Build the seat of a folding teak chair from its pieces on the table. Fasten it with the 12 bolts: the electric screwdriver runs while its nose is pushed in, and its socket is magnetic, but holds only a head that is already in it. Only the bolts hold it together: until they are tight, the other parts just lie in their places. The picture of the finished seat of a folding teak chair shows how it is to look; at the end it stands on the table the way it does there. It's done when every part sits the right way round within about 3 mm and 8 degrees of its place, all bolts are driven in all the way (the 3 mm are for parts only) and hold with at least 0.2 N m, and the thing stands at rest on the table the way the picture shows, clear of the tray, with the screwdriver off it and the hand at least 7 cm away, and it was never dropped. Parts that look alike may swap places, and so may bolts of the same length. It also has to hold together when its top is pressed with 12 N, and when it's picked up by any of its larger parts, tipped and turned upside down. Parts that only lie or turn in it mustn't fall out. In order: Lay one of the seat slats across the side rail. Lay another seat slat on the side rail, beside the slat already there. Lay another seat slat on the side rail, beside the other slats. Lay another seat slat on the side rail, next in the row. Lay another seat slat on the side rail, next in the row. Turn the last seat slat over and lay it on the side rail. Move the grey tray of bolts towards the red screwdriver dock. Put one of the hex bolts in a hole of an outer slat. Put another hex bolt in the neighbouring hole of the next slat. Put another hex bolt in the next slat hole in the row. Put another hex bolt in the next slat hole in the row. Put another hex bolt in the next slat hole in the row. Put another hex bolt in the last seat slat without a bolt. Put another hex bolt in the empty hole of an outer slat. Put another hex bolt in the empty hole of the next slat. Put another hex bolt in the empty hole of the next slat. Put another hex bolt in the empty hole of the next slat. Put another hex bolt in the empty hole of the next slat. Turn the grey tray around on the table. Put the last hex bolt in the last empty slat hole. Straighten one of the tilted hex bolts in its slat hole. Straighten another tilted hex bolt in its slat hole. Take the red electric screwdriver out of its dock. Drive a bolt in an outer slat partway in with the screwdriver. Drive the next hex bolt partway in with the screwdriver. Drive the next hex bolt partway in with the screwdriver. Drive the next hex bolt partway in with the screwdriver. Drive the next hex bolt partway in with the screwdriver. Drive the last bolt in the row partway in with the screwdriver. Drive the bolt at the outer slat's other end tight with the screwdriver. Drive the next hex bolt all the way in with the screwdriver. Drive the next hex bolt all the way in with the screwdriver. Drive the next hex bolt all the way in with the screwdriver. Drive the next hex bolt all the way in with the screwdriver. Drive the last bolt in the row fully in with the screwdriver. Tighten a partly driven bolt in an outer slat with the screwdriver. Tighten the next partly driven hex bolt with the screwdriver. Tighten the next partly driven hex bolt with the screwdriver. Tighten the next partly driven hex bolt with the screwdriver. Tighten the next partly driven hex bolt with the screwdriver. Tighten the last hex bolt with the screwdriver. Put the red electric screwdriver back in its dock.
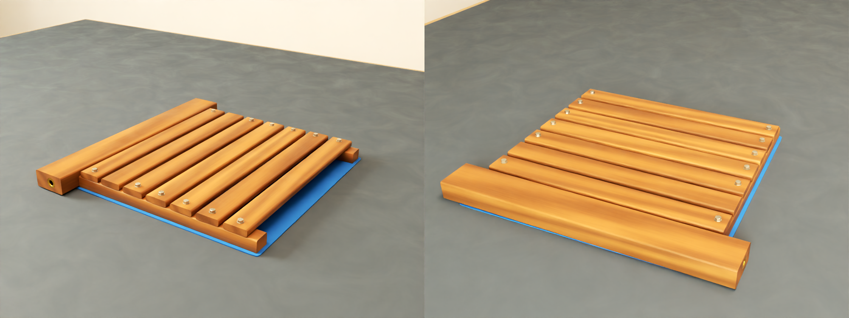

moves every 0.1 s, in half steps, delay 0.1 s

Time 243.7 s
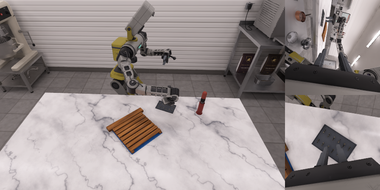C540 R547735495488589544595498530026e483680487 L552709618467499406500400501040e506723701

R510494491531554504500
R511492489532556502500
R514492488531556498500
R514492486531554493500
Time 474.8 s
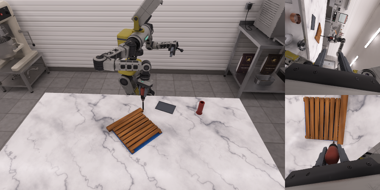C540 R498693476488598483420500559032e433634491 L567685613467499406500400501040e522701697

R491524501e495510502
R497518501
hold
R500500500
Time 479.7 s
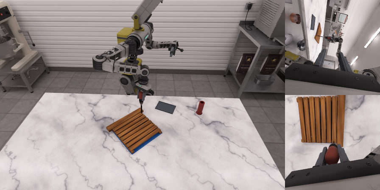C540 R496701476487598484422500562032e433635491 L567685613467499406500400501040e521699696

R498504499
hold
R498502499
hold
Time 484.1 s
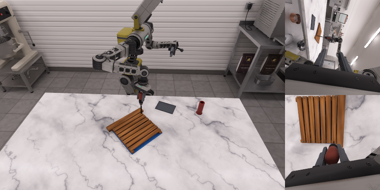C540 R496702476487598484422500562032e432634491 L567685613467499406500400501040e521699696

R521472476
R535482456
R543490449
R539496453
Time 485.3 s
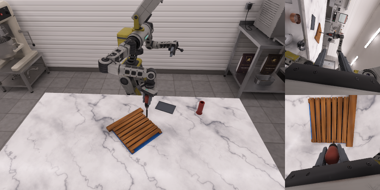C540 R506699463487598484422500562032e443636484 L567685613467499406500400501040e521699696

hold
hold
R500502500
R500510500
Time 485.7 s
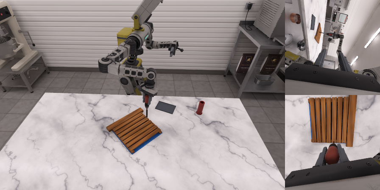C540 R506699463487598484422500562032e443636484 L567685613467499406500400501040e521699696

R499512502
R501508503
R500504500
hold
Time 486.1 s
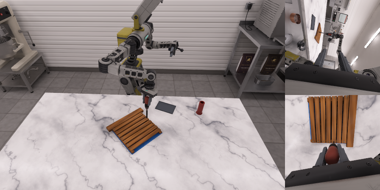C540 R506701463487598484422500562032e443636484 L567685613467499406500400501040e521699696

R499502497
hold
hold
hold
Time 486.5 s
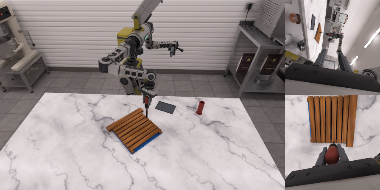C540 R506701463487598484422500562032e443636484 L567685613467499406500400501040e521699696

hold
hold
hold
hold
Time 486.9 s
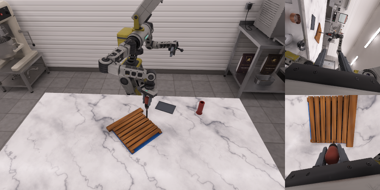C540 R506701463487598484422500562032e443636484 L567685613467499406500400501040e521699696

R499502497
hold
hold
hold
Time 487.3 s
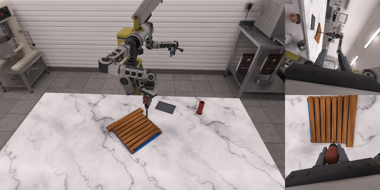C540 R506701463487598484422500562032e443636484 L567685613467499406500400501040e521699696

hold
hold
hold
R499502497
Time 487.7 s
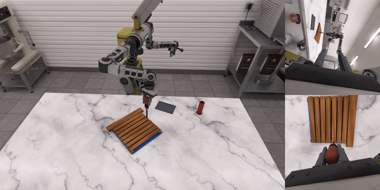C540 R506701463487598484422500562032e443636484 L567685613467499406500400501040e521699696

hold
hold
hold
hold
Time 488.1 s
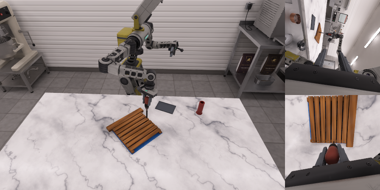C540 R506701463487598485422500562032e443636484 L567685613467499406500400501040e521699696

hold
hold
hold
R499504497
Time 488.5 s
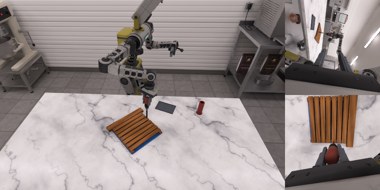C540 R506701463487598485422500562032e443636484 L567685613467499406500400501040e521699696

hold
R499506497
hold
R499506497
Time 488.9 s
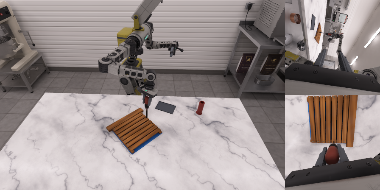C540 R506701463487598485422500562032e443636484 L567685613467499406500400501040e521699696

hold
R499506497
hold
R499506497
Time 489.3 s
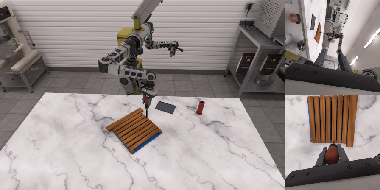C540 R506701463487598485422500562032e443636484 L567685613467499406500400501040e521699696

hold
R500506500
R500506500
hold
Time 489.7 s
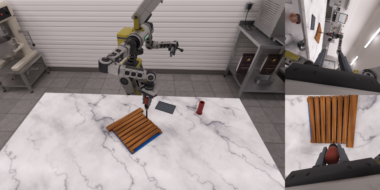C540 R506701463487598484422500562032e443636484 L567685613467499406500400501040e521699696

R501508498
hold
hold
R498506499
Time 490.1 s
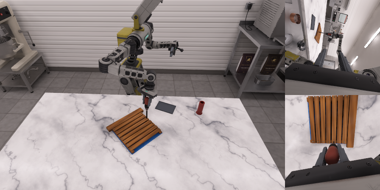C540 R506702463487598484422500562032e443636484 L567685613467499406500400501040e521699696

hold
hold
R500508500
hold
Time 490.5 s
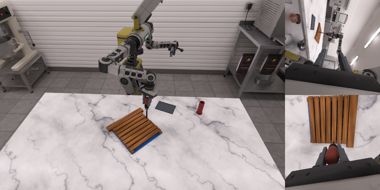C540 R506702463487598484422500562032e443636484 L567685613467499406500400501040e521699696

hold
hold
hold
hold
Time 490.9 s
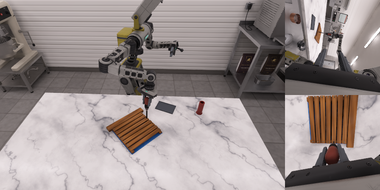C540 R506702463487598484422500562032e443636484 L567685613467499406500400501040e521699696

R499502497
R499488497
R504474495500502500500
R520474478
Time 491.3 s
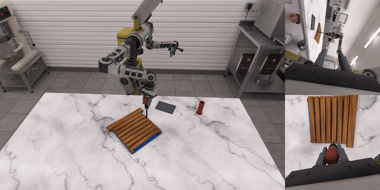C540 R506701463487598484422500562032e443636484 L567685613467499406500400501040e521699696

R534484466
R529498473
R515504485
hold
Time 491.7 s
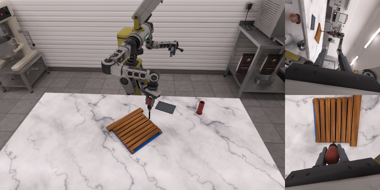C540 R511698457487598485422499563032e448636482 L567685613467499406500400501040e521699696

R503500499
hold
hold
hold
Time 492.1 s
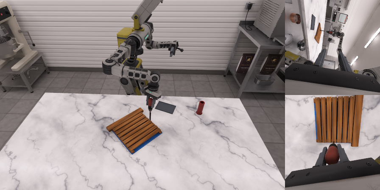C540 R512699456487598484422500563032e449636481 L567685613467499406500400501040e521699696

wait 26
R497502501
R497506501
R497506501
R500504500
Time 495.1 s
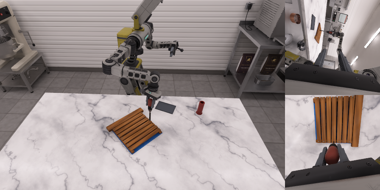C540 R511700456487598484422500563032e449636482 L567685613467499406500400501040e521699696

R500504500
R500506500
R499506502
R497504501
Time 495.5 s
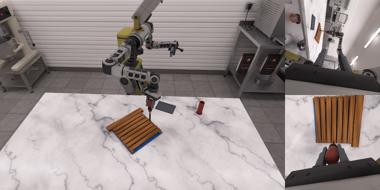C540 R511701456487598484422500563032e449636481 L567685613467499406500400501040e521699696

hold
R497502501
hold
hold
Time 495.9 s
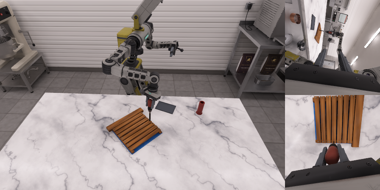C540 R511701457487598484422500563032e449636482 L567685613467499406500400501040e521699696

hold
hold
hold
R497502501
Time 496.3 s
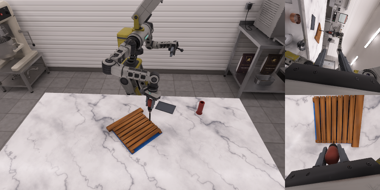C540 R511701457487598484422500563032e448636482 L567685613467499406500400501040e521699696

hold
R497500501
hold
R498500499
hold
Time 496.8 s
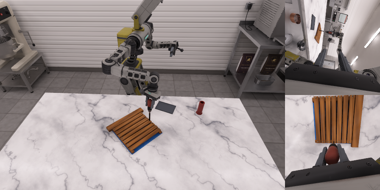C540 R511701457487598484422500563032e448636482 L567685613467499406500400501040e521699696

hold
hold
hold
R501500498
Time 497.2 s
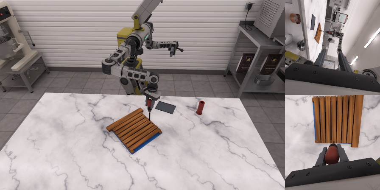C540 R511701457487598484422500563032e448636482 L567685613467499406500400501040e521699696

hold
R501500498
hold
hold
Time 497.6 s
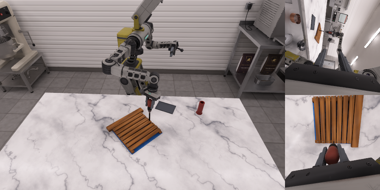C540 R511701457487598484422500563032e448636482 L567685613467499406500400501040e521699696

hold
hold
hold
R500504500
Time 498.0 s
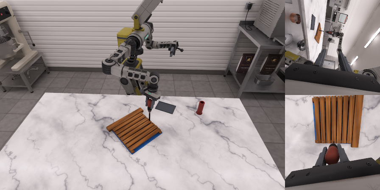C540 R511701456487598484422500563032e448636482 L567685613467499406500400501040e521699696

R500506500
hold
R501508498
hold
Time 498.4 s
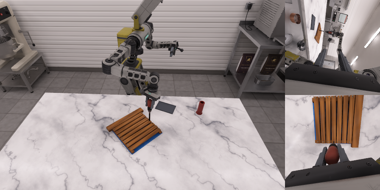C540 R511701457487598484422500563032e448636482 L567685613467499406500400501040e521699696

hold
R500508500
hold
hold
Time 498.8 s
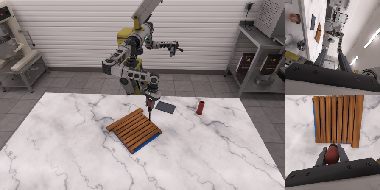C540 R511702456487598484422500563032e449636482 L567685613467499406500400501040e521699696

hold
R498508499
hold
hold
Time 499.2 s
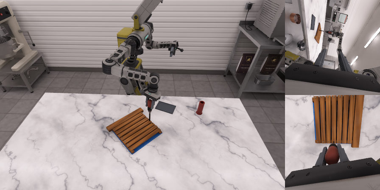C540 R511702456487598484422500563032e449636482 L567685613467499406500400501040e521699696

R498508499
hold
hold
R498508499
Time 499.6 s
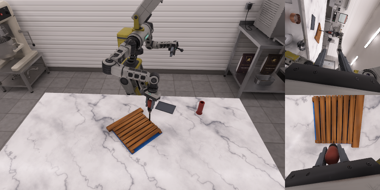C540 R511702456487598484422500563032e449636482 L567685613467499406500400501040e521699696

hold
hold
R498508499
hold
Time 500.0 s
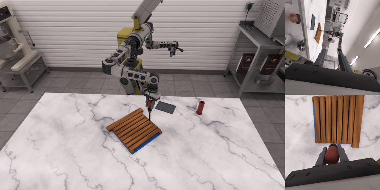C540 R511702456487598484422500563032e449636482 L567685613467499406500400501040e521699696

hold
hold
hold
hold
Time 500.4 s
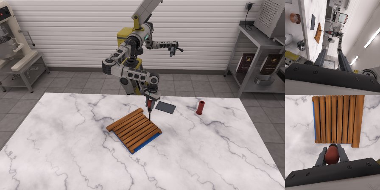C540 R511702456487598484422500563032e449636482 L567685613467499406500400501040e521699696

R498496499
R498480499
R507474488
R523474471
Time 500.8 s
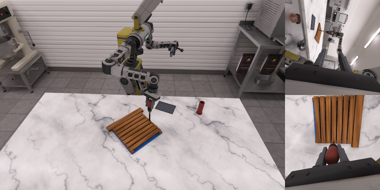C540 R511701456487598484422500563032e448636482 L567685613467499406500400501040e521699696

R529492467
R521504476
R509504489
R503500497
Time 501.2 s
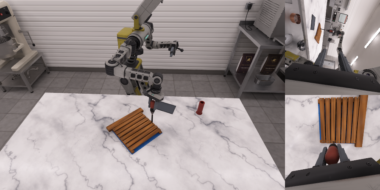C540 R515699450487598484422499563032e454637480 L567685613467499406500400501040e521699696

hold
hold
hold
hold
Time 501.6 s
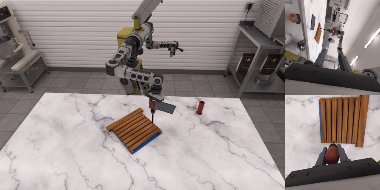C540 R516699450487598484422500563032e454637480 L567685613467499406500400501040e521699696

hold
hold
R500500500
R500506500
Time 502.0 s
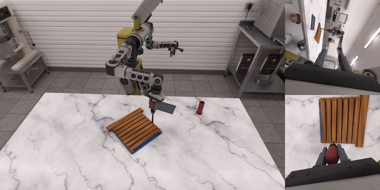C540 R516699450487598484422500563032e454637480 L567685613467499406500400501040e521699696

R500510500
R500508500
R501506503
hold
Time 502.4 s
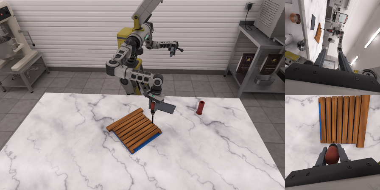C540 R516701450487598484422500563032e454637480 L567685613467499406500400501040e521699696

R501502503
R501502503
hold
hold
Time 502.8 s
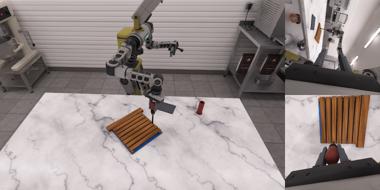C540 R516701450487598484422500563032e455637479 L567685613467499406500400501040e521699696

hold
hold
hold
R500504500
